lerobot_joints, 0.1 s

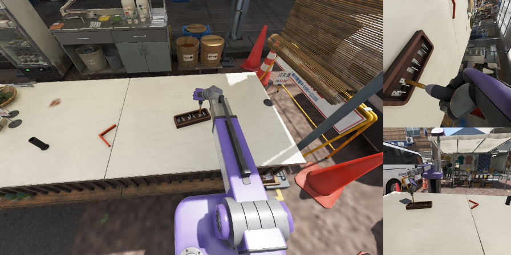R joints 1 83 107 31 -42 -108, 782 35 944, 62 -29 -73, 29 95 -13, 12, tips 16 34 121, 21 62 123, 4 60 121, -12 57 120, -27 59 108. Torso joints 683. Base. Head -5 54. Camera 30 165 1653, 58 -5 -81, -9 -100 0
{"j1.pos": 1.4, "j2.pos": 83.4, "j3.pos": 107.3, "j4.pos": 31.1, "j5.pos": -42.4, "j6.pos": -107.5, "grip.pos": 13, "thumb_x.pos": 15.6, "thumb_y.pos": 34.1, "thumb_z.pos": 121.0, "index_x.pos": 21.0, "index_y.pos": 61.9, "index_z.pos": 122.6, "middle_x.pos": 4.4, "middle_y.pos": 59.7, "middle_z.pos": 120.8, "ring_x.pos": -12.1, "ring_y.pos": 57.2, "ring_z.pos": 119.7, "little_x.pos": -27.2, "little_y.pos": 59.0, "little_z.pos": 107.6, "t1.pos": 682.9, "forward.pos": 0.0, "left.pos": 0.0, "turn_left.pos": 0.0, "pan.pos": -5.0, "tilt.pos": 54.0}

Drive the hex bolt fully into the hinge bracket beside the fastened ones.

{"j1.pos": 1.4, "j2.pos": 83.4, "j3.pos": 107.2, "j4.pos": 31.0, "j5.pos": -42.6, "j6.pos": -107.3, "grip.pos": 0, "thumb_x.pos": 16.9, "thumb_y.pos": 46.8, "thumb_z.pos": 116.1, "index_x.pos": 20.0, "index_y.pos": 51.6, "index_z.pos": 119.8, "middle_x.pos": 4.4, "middle_y.pos": 59.5, "middle_z.pos": 120.8, "ring_x.pos": -12.1, "ring_y.pos": 57.1, "ring_z.pos": 119.7, "little_x.pos": -27.2, "little_y.pos": 58.9, "little_z.pos": 107.6, "t1.pos": 683.0, "forward.pos": 0.0, "left.pos": -0.1, "turn_left.pos": 0.0, "pan.pos": -5.1, "tilt.pos": 54.0}
